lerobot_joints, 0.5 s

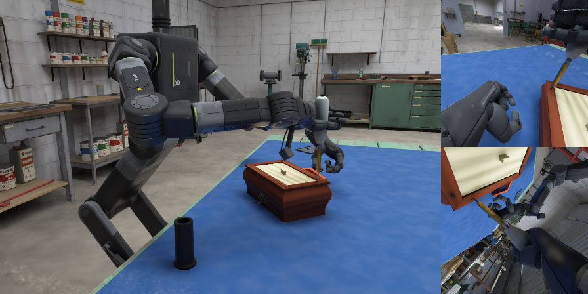R joints 54 45 -54 85 -53 35 19, 619 -138 246, 90 42 -11, -43 88 -20, 0, tips 18 66 116, 20 79 126, 4 43 122, -12 60 120, -28 86 110. L joints 43 10 -40 67 59 -49 21, 577 -42 75, -17 -64 -75, -97 26 0, 2, tips 17 -34 106, 18 -59 107, 6 -44 74, -10 -40 66, -22 -39 59. Torso joints 310. Base. Camera 630 -1067 401, -35 91 -24, 93 36 -1
{"right_j1.pos": 54.0, "right_j2.pos": 45.2, "right_j3.pos": -54.1, "right_j4.pos": 84.7, "right_j5.pos": -53.4, "right_j6.pos": 35.4, "right_j7.pos": 19.3, "right_grip.pos": 0, "right_thumb_x.pos": 17.8, "right_thumb_y.pos": 65.6, "right_thumb_z.pos": 115.9, "right_index_x.pos": 20.5, "right_index_y.pos": 79.1, "right_index_z.pos": 125.6, "right_middle_x.pos": 4.3, "right_middle_y.pos": 43.0, "right_middle_z.pos": 121.9, "right_ring_x.pos": -12.4, "right_ring_y.pos": 59.5, "right_ring_z.pos": 120.1, "right_little_x.pos": -27.6, "right_little_y.pos": 85.5, "right_little_z.pos": 109.7, "left_j1.pos": 43.3, "left_j2.pos": 10.1, "left_j3.pos": -39.7, "left_j4.pos": 66.9, "left_j5.pos": 59.5, "left_j6.pos": -48.7, "left_j7.pos": 21.0, "left_grip.pos": 2, "left_thumb_x.pos": 17.3, "left_thumb_y.pos": -34.4, "left_thumb_z.pos": 106.0, "left_index_x.pos": 18.3, "left_index_y.pos": -58.9, "left_index_z.pos": 107.4, "left_middle_x.pos": 6.5, "left_middle_y.pos": -44.0, "left_middle_z.pos": 73.7, "left_ring_x.pos": -10.2, "left_ring_y.pos": -40.1, "left_ring_z.pos": 65.9, "left_little_x.pos": -21.6, "left_little_y.pos": -39.4, "left_little_z.pos": 59.4, "t1.pos": 310.4, "forward.pos": 0.0, "left.pos": 0.0, "turn_left.pos": 0.0}

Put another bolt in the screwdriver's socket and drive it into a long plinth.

{"right_j1.pos": 54.4, "right_j2.pos": 44.9, "right_j3.pos": -54.3, "right_j4.pos": 84.3, "right_j5.pos": -53.5, "right_j6.pos": 35.7, "right_j7.pos": 19.7, "right_grip.pos": 0, "right_thumb_x.pos": 20.8, "right_thumb_y.pos": 87.7, "right_thumb_z.pos": 100.3, "right_index_x.pos": 20.4, "right_index_y.pos": 74.8, "right_index_z.pos": 125.7, "right_middle_x.pos": 5.5, "right_middle_y.pos": 34.7, "right_middle_z.pos": 117.5, "right_ring_x.pos": -12.3, "right_ring_y.pos": 59.8, "right_ring_z.pos": 119.9, "right_little_x.pos": -27.5, "right_little_y.pos": 85.6, "right_little_z.pos": 109.6, "left_j1.pos": 43.3, "left_j2.pos": 10.1, "left_j3.pos": -39.7, "left_j4.pos": 66.9, "left_j5.pos": 59.5, "left_j6.pos": -48.7, "left_j7.pos": 21.0, "left_grip.pos": 2, "left_thumb_x.pos": 17.4, "left_thumb_y.pos": -35.1, "left_thumb_z.pos": 106.0, "left_index_x.pos": 18.2, "left_index_y.pos": -58.6, "left_index_z.pos": 107.3, "left_middle_x.pos": 6.0, "left_middle_y.pos": -44.2, "left_middle_z.pos": 73.3, "left_ring_x.pos": -10.3, "left_ring_y.pos": -40.0, "left_ring_z.pos": 65.9, "left_little_x.pos": -21.3, "left_little_y.pos": -38.9, "left_little_z.pos": 59.1, "t1.pos": 310.4, "forward.pos": 0.0, "left.pos": 0.0, "turn_left.pos": 0.0}
